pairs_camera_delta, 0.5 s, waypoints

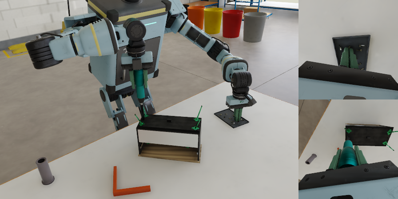R -36 -57 961, 7 89 46, 100 -8 -1, 36. L 431 92 1236, 7 87 48, -99 13 -8, 2. Base. Camera 716, -7 -88 -48

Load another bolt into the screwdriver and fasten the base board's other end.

R: position x=+0 y=+4 z=+2 rotation rx=+0.3 ry=-0.1 rz=+0.3 grip=-36 | L: position x=+0 y=+1 z=+0 rotation rx=+0.2 ry=+0.0 rz=+0.0 grip=-2
